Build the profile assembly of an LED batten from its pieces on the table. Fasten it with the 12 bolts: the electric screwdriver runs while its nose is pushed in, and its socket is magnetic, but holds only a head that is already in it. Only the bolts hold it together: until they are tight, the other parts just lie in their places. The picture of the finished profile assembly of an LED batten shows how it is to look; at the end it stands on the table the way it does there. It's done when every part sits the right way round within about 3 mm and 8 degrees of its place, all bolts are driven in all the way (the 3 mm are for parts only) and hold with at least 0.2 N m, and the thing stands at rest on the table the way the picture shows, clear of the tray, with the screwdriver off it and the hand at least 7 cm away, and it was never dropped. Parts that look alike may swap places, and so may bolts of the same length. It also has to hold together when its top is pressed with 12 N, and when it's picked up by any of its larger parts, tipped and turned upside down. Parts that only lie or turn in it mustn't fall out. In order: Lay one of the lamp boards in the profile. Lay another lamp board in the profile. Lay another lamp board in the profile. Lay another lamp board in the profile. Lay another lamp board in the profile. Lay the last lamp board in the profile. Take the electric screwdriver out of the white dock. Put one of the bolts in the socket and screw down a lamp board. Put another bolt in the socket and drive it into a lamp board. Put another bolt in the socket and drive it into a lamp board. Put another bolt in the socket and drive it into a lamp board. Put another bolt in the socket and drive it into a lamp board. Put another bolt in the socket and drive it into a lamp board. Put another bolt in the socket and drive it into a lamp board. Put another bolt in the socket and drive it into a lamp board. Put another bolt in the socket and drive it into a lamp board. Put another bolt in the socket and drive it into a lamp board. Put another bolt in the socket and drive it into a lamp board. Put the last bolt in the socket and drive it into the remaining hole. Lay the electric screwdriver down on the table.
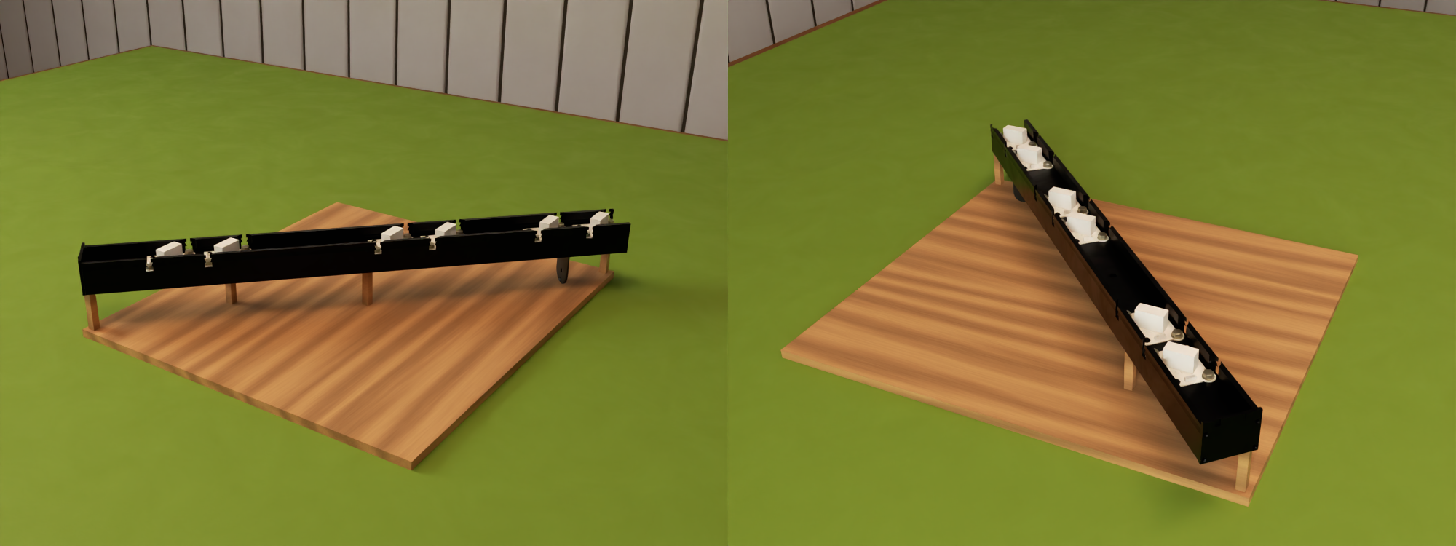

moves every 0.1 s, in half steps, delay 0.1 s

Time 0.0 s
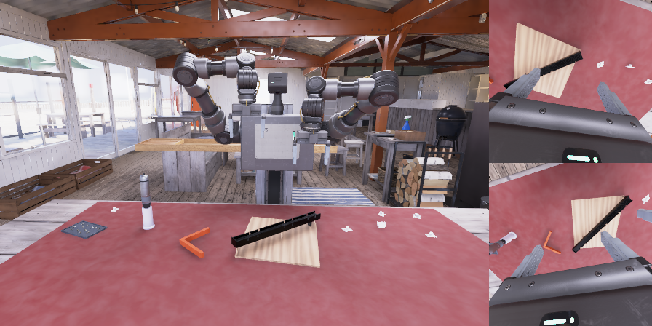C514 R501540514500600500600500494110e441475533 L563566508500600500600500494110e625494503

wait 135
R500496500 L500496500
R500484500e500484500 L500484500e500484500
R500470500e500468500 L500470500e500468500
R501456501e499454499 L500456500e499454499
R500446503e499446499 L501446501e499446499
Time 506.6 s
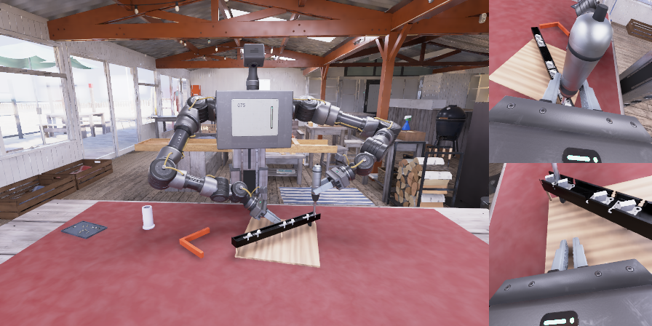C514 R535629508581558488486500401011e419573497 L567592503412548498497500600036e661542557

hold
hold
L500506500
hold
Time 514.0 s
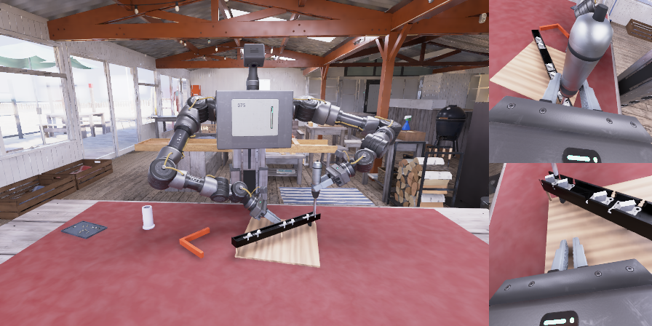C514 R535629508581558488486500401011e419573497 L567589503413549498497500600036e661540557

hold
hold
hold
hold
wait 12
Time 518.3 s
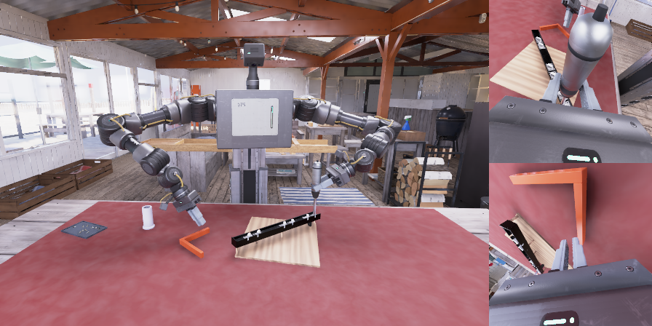C514 R451621486551586492440542568010e367530516 L567589503413549498497500600036e661540557

R417500483534558507500
R416500487534558507500
R416500490531558507500
R415502496531558507497
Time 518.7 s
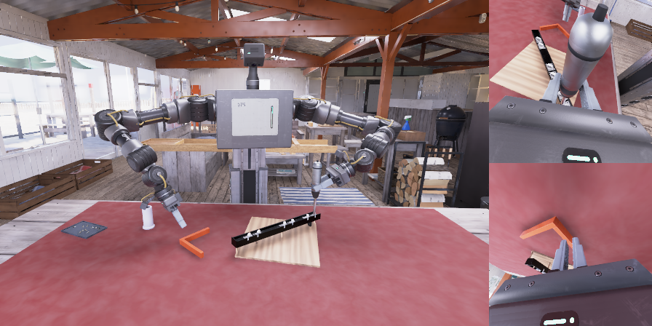C514 R434621483544590493472520594010e363527522 L567589503413549498497500600036e661540557

R414502500529560509500
R413500503528562510500
R413500506526562508506
R413502506525562510500
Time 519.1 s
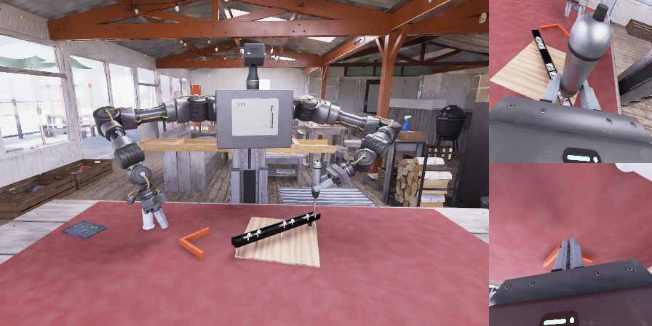C514 R419621484537593494508503600004e359525529 L567589503413549498497500600036e661540557

R413502506525562510500
R412500507522564510500
R415500507521562508500
R413500508521564511497
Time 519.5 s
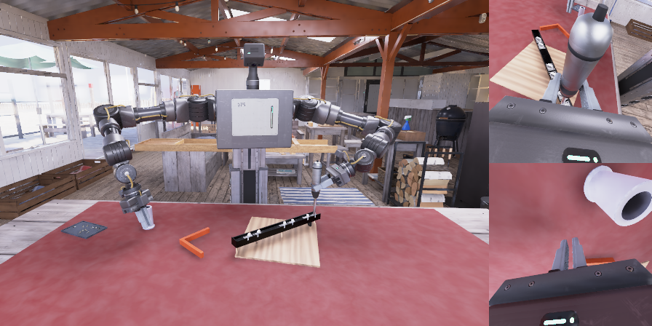C514 R402621485529596496550489586009e356523535 L567589503413549498497500600036e661540557

R413500508519564509500
R412500507518564511500
R413500508515564511506
R412500510515566511500
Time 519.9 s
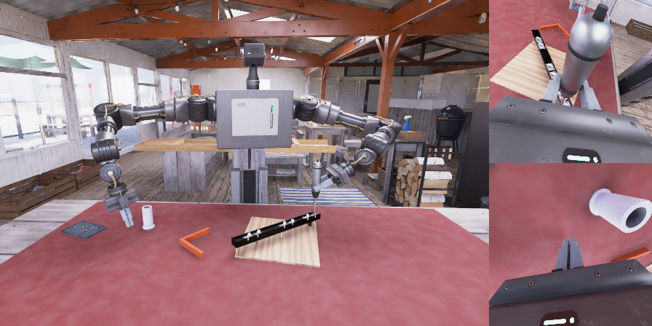C514 R384621486521598497583484554002e354522540 L567589503413549498497500600036e661540557

R412500510512566511500
R412500507512566511500
R413500506511566512500
R415500507511566512500
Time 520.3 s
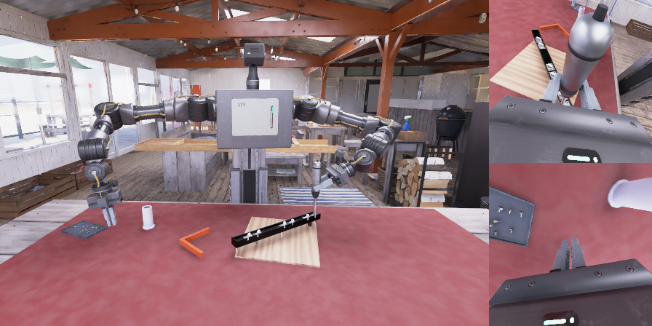C514 R367621488513599498599487509007e354521542 L566589503413549498497500600036e661540557

R415500507508564512500
R413500506505564512500
R419502506504562513500
R433506504502554511500
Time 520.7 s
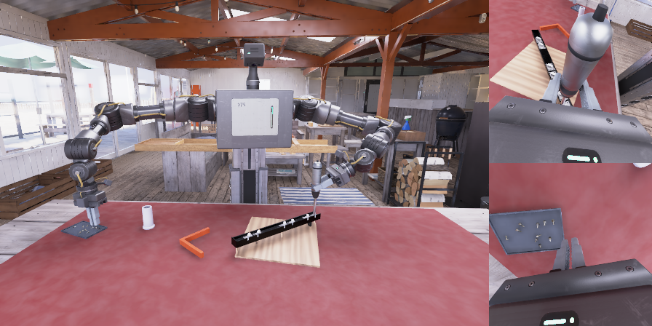C514 R349621489505600499593495464007e354521542 L567589503413549498497500600036e661540557

R455516503502538509500e504500486
R474528502
R490526501
R497516503500500500500
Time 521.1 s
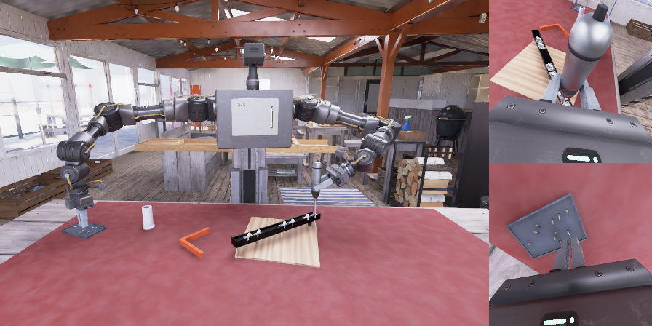C514 R341625490500600500583500445007e355522539 L567589503413549498497500600036e661540557

hold
hold
hold
hold
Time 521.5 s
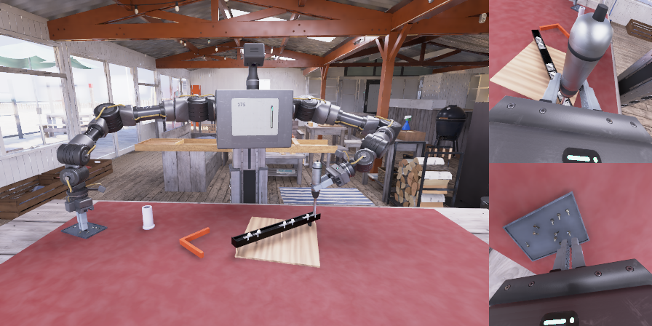C514 R341626490500600500583500445007e355522539 L567589503413549498497500600036e661540557

hold
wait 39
R500504500500498500500
R500508500500496500500
R500510500500494500500
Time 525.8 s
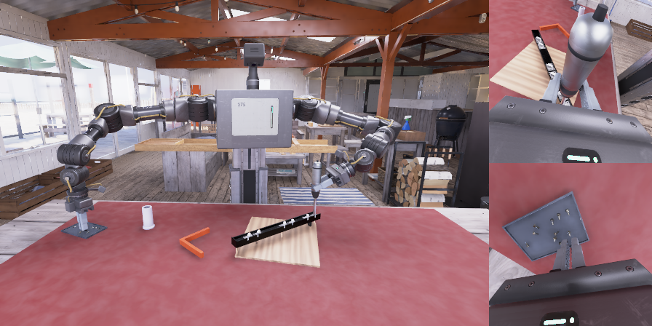C514 R341627490500600500584500446007e355523539 L567589503413549498497500600036e661540557

R500510500
R500510500500496500500
R500510500500496500500
R500510500
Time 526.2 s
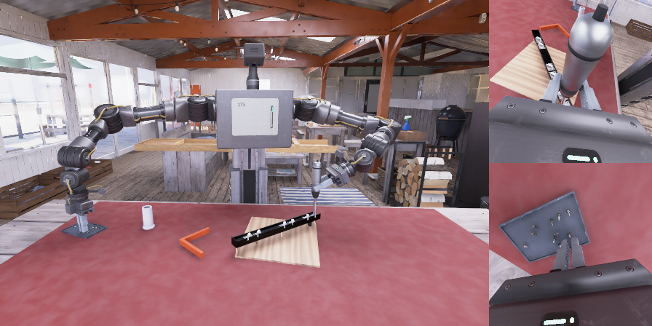C514 R341629490500600500586500448007e355524538 L567589503413549498497500600036e661540557

R500508500
R500508500
R500508500
hold
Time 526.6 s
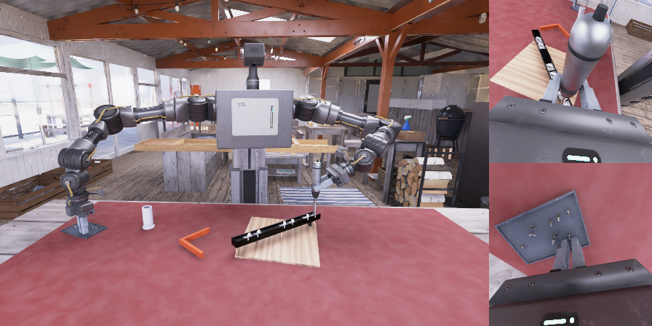C514 R341631490500600500586500449007e355524537 L567589503413549498497500600036e661540557

R499504501
R499504501
R500504503
R501504501
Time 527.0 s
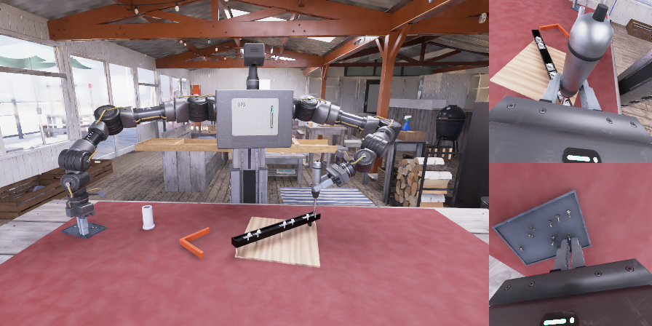C514 R341631490500600500586500449007e356525537 L567589503413549498497500600036e661540557

R500504500
hold
R500502500
R500504500
R500500500
hold
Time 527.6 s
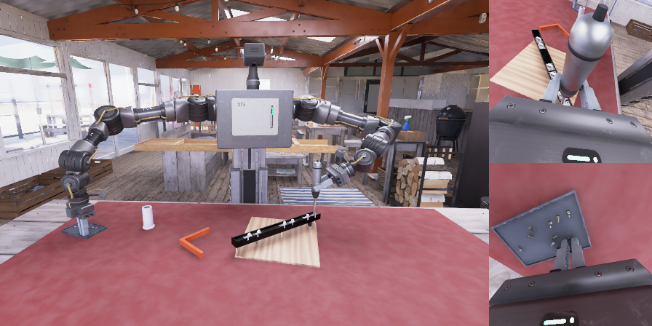C514 R341632490500600500586500449007e356525537 L567589503413549498497500600036e661540557

hold
hold
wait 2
R500500500500500500493
hold
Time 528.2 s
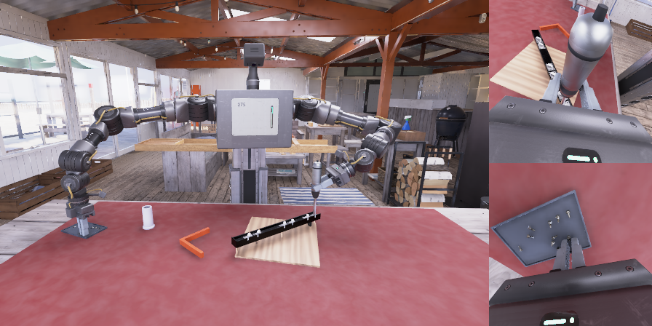C514 R341632490500600500586500449007e356525537 L567589503413549498497500600036e661540557

hold
hold
hold
hold
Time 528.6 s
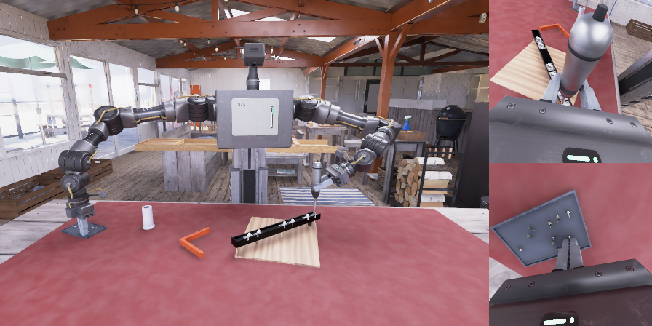C514 R341632490500600500586500449002e356525537 L567589503413549498497500600036e661540557

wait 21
R501500501500496500500 L500496500
R505498506499490499500 L500492500
R511496512499482496500 L501486501
R519492521498472491500 L501482501
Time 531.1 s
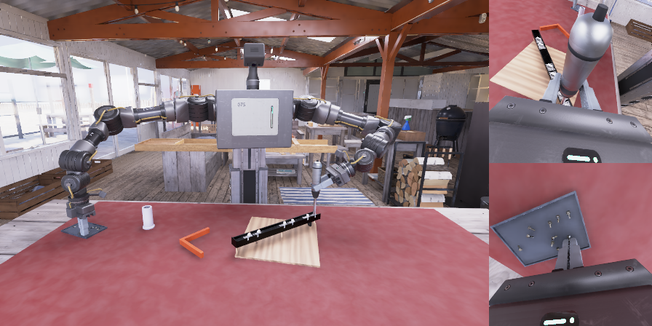C514 R342632490501600500588499453002e355524538 L566588503413549498497500600036e661540558

R527490527496462490500 L499480501
R537486534494450487500 L497478500
R543484539491440484500 L493474501
R545482543488436484500 L484472503
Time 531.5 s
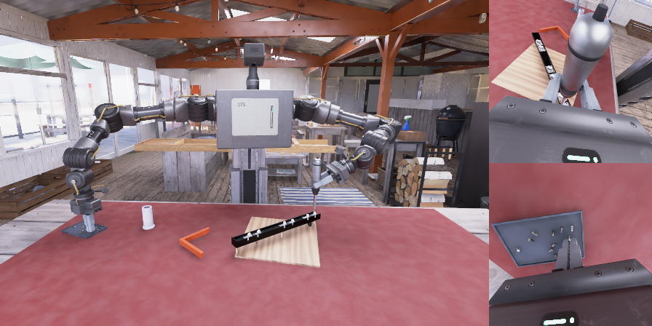C514 R348630496508600498598492480002e353521546 L566584503413549498497500600036e662538557

R543482545487436485500 L473474506
R543484545487436485500 L463480507
R545484543484436485500 L454486506
R545482543482436486500 L449492506
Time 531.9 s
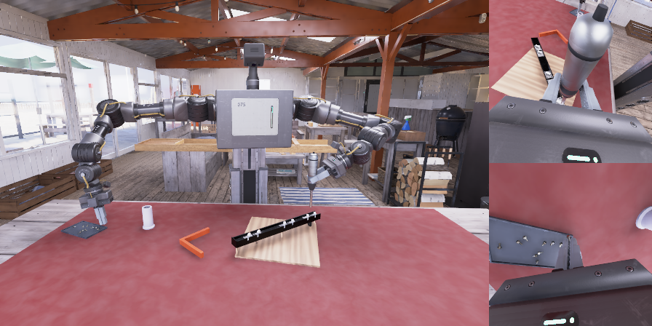C514 R357626504520598495595482525002e350517556 L560580504413549498497500600036e661539554

R545480543479438486500 L449494506
R546480545478438488500 L447494507
R544480546477438486500e498486548 L447494507
R543482545475438487500 L446494509
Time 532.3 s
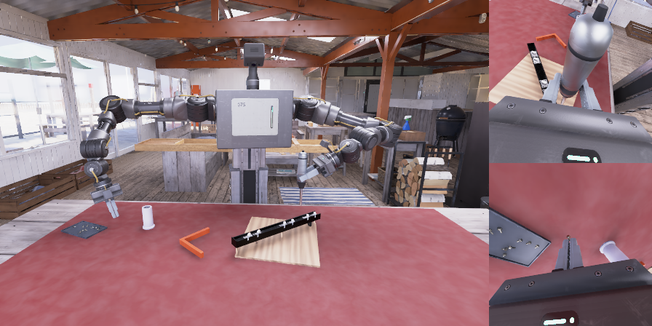C514 R366622513531595492573481565002e350513566 L550579505413549498497500600036e657543548

R545482543472438487500 L446494509
R546482545471440489500 L447492507
R545482543468442489500 L447494507
R543482542467442490500 L447494507
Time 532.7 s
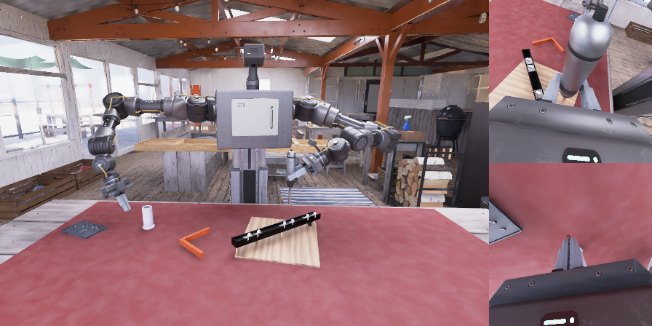C514 R376619523543590490534495594002e350510574 L538578507413549498497500600036e652548541

R545482540467442490500e502486536 L447494507e469514460
R545484538464444490500 L449494509
R546484533461446490500 L447494510
R548486529459446491500 L446494509
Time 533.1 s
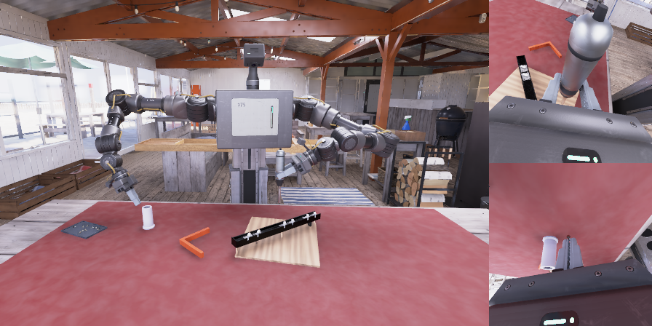C514 R384616529552584487500515599002e351507580 L528578509413549498498500600036e645551533

R550486522459446491500 L447494507
R553488517458448492500 L447494507
R555492513455450492500 L447494507
R555494507455452492500e499510499 L447494507
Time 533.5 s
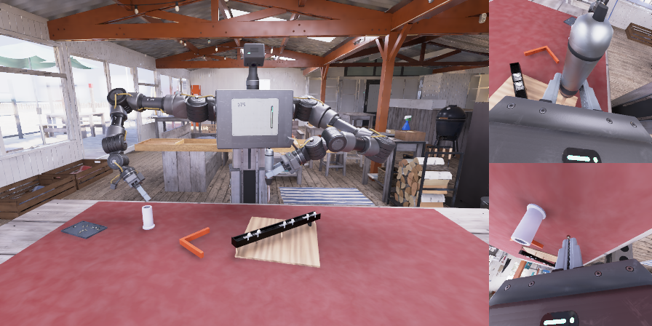C514 R395613534563576485464546581002e351506581 L516577510413549498497500600036e636555525

R556496503454452493500 L447496507
R558496496451452493500 L447494507
R560500492449454495500 L447494507
R562500487449456495500 L447494507
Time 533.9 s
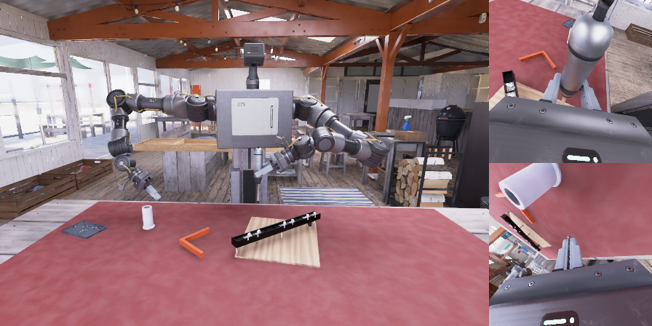C514 R405613534571569483447567551002e350509578 L507576511413549498497500600036e626558517

R562502485449458495500 L447494507
R562502485446460495500 L446494509
R562502485444462494500 L447494507
R562502485444464494500e500526441 L449494506
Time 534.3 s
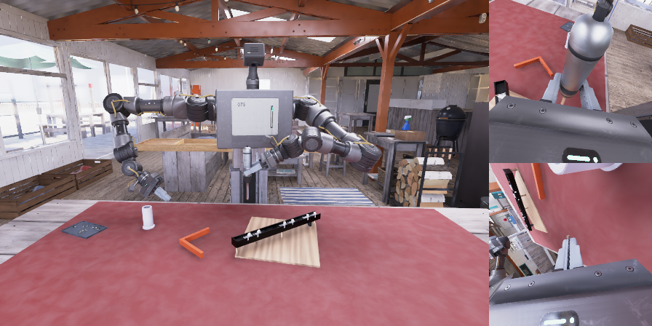C514 R418613531578560481441580507002e350514569 L496576513413549498497500600036e614560511

R562502485442464496500 L450494507e445500472
R562502485442466496500 L449494509
R562502485441468497500 L447494507
R562500485441470497500 L447492507
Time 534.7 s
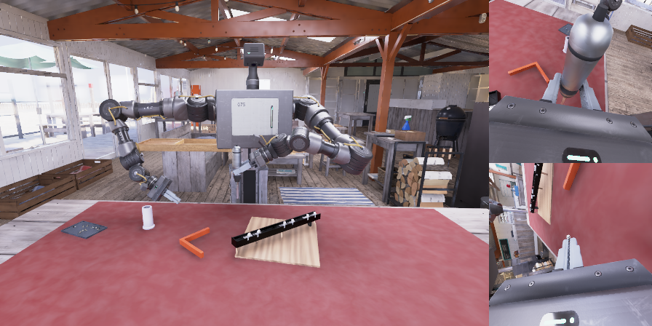C514 R430614527585549480447575461002e350521558 L485575514413549498497500600036e603560506

R562502485441472497500 L450494507
R562502485438472497500e514548455 L450494507
R560500483438474497500 L450494507
R562500485437476495500 L453496508
